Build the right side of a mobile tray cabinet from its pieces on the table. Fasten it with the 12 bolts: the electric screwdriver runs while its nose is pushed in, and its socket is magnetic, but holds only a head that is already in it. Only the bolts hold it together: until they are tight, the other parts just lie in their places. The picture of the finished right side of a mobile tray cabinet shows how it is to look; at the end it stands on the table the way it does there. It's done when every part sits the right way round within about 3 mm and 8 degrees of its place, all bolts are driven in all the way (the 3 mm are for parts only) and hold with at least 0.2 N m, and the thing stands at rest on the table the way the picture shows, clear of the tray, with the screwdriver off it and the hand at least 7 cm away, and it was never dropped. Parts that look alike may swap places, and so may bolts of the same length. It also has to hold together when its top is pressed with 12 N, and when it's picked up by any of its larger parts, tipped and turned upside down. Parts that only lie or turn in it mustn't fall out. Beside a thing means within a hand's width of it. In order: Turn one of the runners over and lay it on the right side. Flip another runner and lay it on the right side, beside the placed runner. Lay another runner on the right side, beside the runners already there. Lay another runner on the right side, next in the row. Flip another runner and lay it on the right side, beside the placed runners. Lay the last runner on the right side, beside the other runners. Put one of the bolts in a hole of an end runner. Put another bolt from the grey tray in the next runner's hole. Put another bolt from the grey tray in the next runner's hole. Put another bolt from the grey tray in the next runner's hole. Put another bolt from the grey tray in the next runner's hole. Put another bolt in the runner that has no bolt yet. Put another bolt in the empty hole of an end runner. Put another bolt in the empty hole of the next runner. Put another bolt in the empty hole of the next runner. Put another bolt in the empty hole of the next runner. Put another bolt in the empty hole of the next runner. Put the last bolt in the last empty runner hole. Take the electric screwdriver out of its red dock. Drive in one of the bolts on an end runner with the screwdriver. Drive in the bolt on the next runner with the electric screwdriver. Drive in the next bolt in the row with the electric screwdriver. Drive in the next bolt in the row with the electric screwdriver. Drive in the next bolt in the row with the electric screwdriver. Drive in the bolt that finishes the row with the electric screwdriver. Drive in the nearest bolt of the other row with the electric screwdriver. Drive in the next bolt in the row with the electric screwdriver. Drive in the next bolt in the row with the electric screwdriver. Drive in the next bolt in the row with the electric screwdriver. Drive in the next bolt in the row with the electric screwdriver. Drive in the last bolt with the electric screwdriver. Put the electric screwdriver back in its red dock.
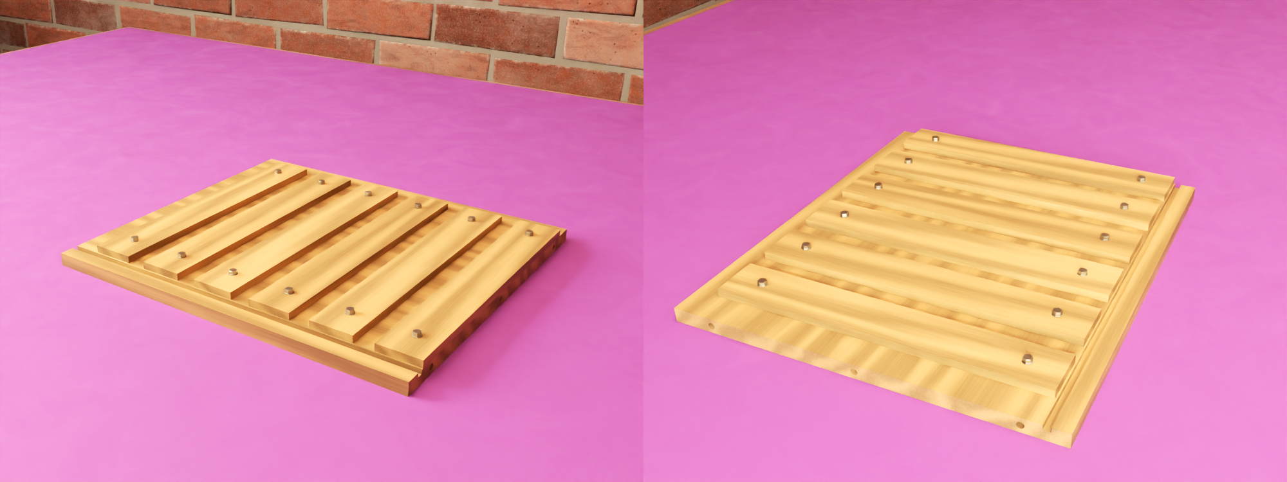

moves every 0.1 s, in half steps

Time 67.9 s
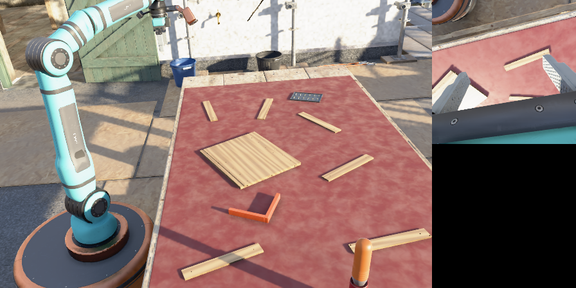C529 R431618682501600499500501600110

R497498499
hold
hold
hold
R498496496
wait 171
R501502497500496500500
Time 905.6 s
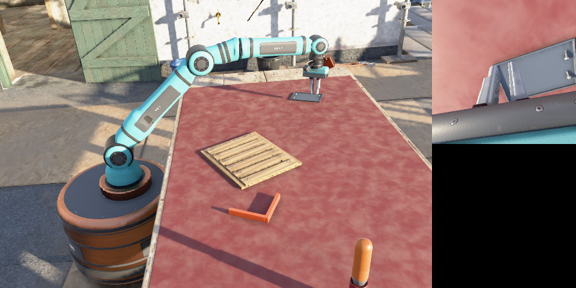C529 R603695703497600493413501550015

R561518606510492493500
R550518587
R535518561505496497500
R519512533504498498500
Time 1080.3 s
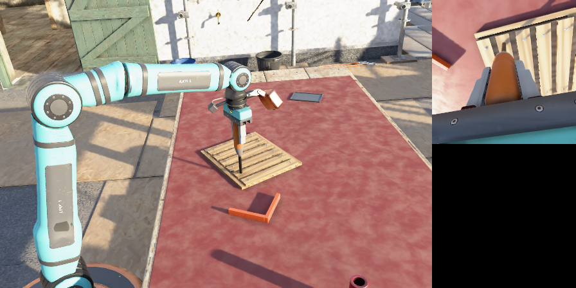C529 R504669553500600499451501587035

hold
hold
R499508498
hold
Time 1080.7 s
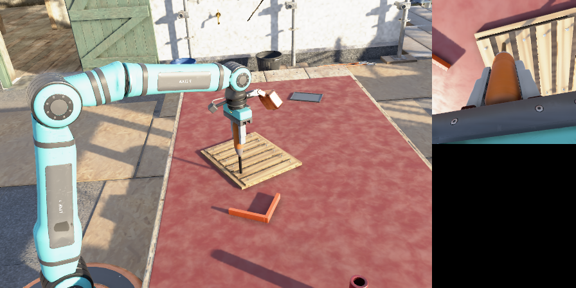C529 R504669553500600499451501587035

hold
R499508498
hold
hold
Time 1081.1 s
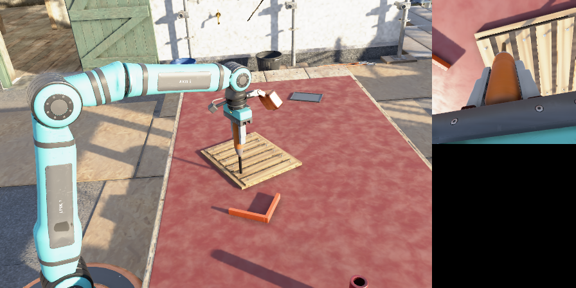C529 R504669553500600499451501587035

hold
R496508497
hold
hold
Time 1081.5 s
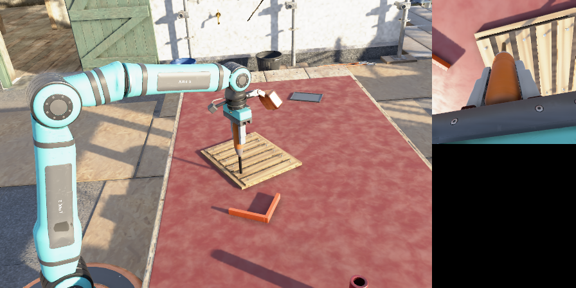C529 R504669553500600499451501587035

hold
R499508498
hold
hold
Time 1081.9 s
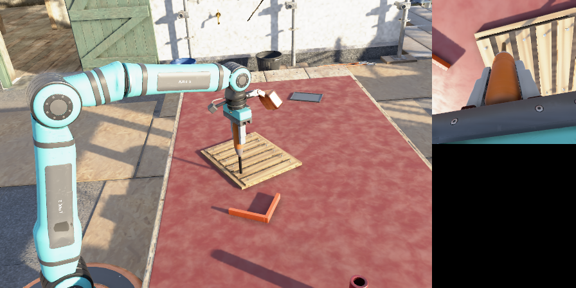C529 R504669553500600499451501587035

hold
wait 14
R496508502496500497500
R491506509490500494500
R486506520481500489500
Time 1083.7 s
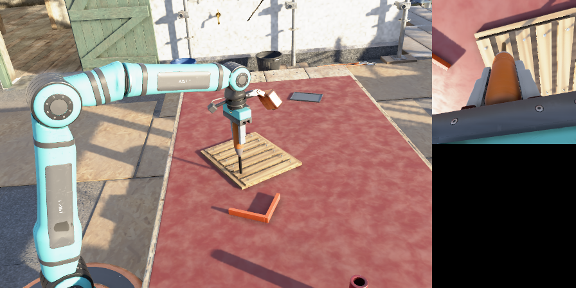C529 R504669553501600498451503587035

R479506530471500483500
R475506539463500480500
R471504545461500479500
R471500545463500480500
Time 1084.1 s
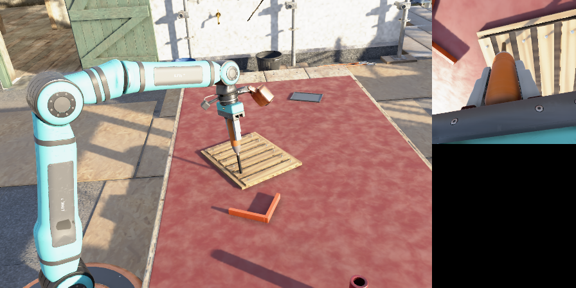C529 R501670559511597480453523585035

R473492540471500483500
R479482530484500490500
R486468520499500498500
R494462510512500505500
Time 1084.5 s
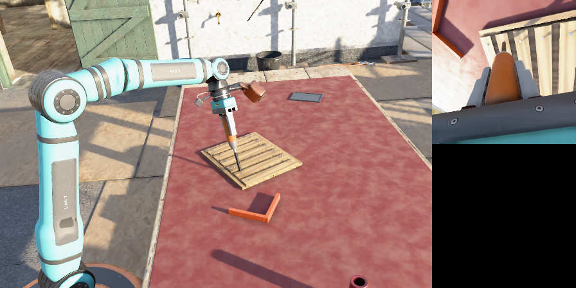C529 R498669564518593468455536581035

R502464504524500513500
R506470499534500519500
R510478497540500523500
R512486496539500521500
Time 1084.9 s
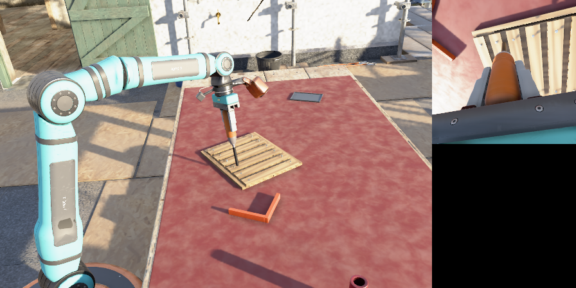C529 R498664565511597480453523585034

R510494497533500517500
R505500497523500511500
R503498496514500506500
hold
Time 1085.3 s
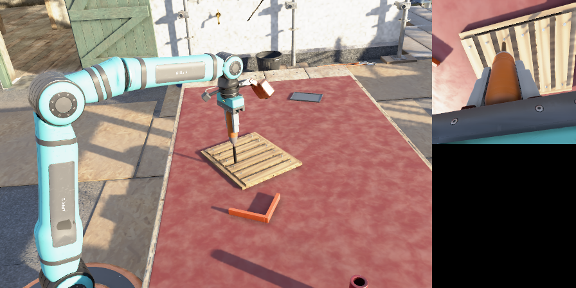C529 R500665565501600497451503587034

hold
hold
hold
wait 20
R496496497
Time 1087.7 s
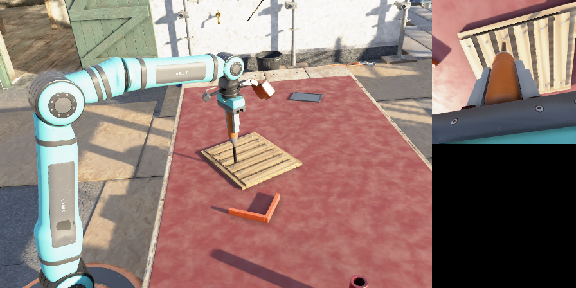C529 R500664565501600498451502587034

R493500495
R488502493
R488504493
R488504495
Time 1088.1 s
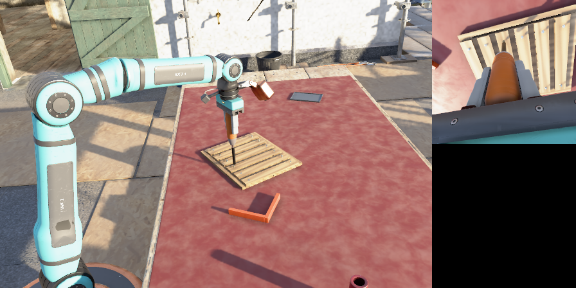C529 R499665564501600499451502587034

R493504495
R496504496
R496502497
R496502497
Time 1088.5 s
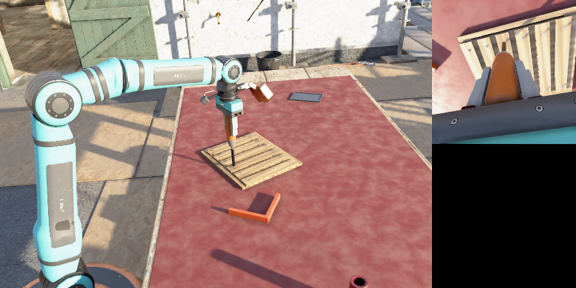C529 R498667564501600498451502587034

hold
R498500496
R499498498
hold
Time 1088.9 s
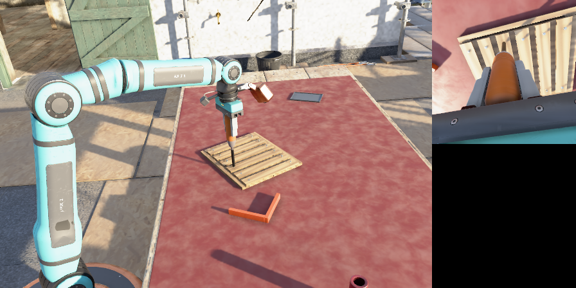C529 R498667564501600498451502587034

hold
hold
hold
hold
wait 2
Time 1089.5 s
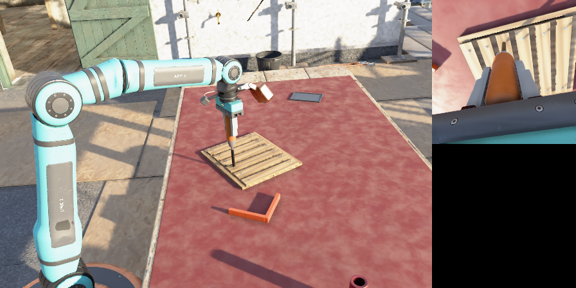C529 R498667564501600498451502587034

hold
R497500499
R497504499
hold
R499506498
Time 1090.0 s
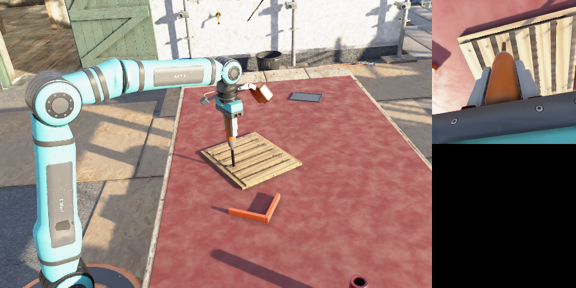C529 R498668564501600498451502587034

hold
R499506498
hold
R497506499
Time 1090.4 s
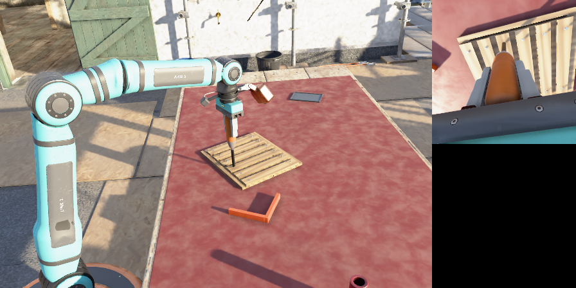C529 R498668564501600498451502587034

hold
R497506499
R499506498
hold
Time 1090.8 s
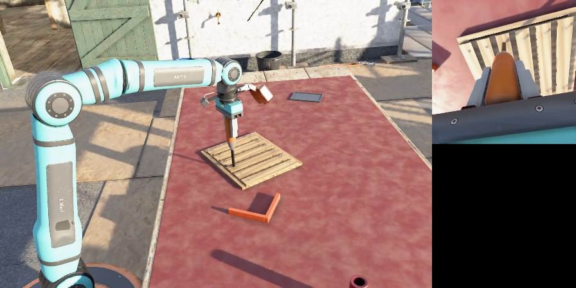C529 R498668564501600498451502587034

R499506498
hold
hold
hold
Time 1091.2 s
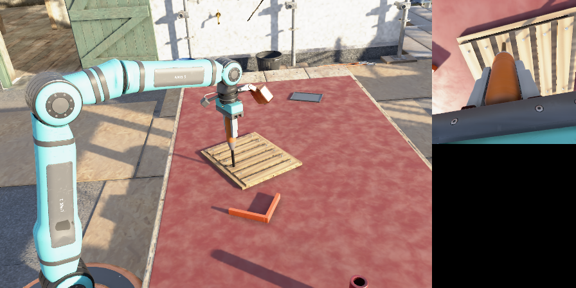C529 R498669564501600498451502587034

hold
hold
hold
hold
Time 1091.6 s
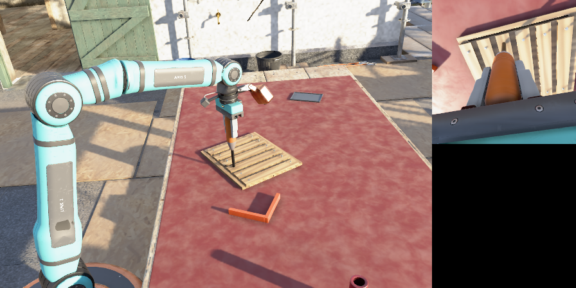C529 R498669564501600498451502587034

hold
hold
hold
R497506499
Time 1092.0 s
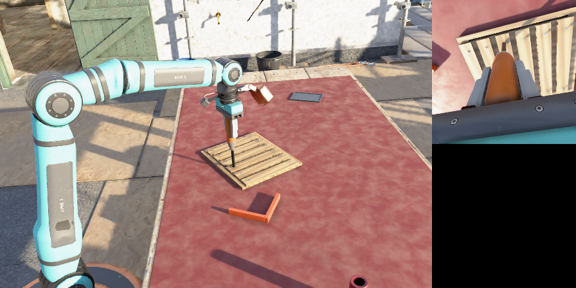C529 R498669564501600498451502587034

hold
hold
R497506499
hold
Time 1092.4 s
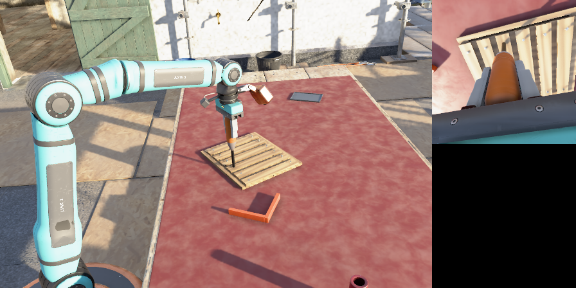C529 R498669564501600498451502587034

R499506498
R499506498
hold
hold
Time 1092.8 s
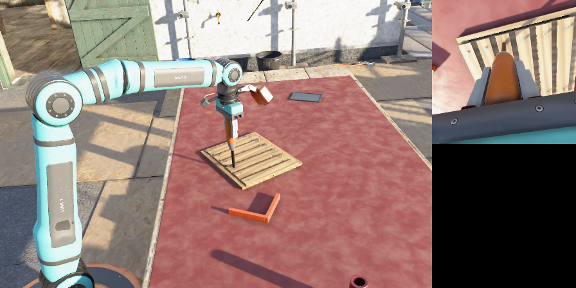C529 R498669564501600498451502587034

R497508499
hold
hold
hold
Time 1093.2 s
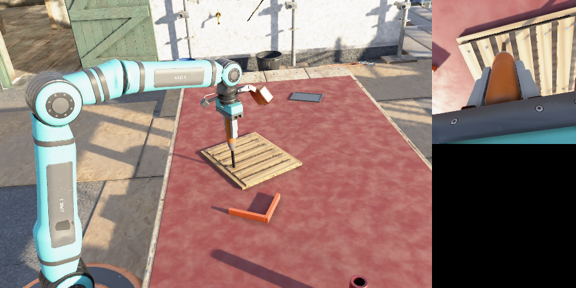C529 R498669564501600498451502587034

hold
hold
hold
hold
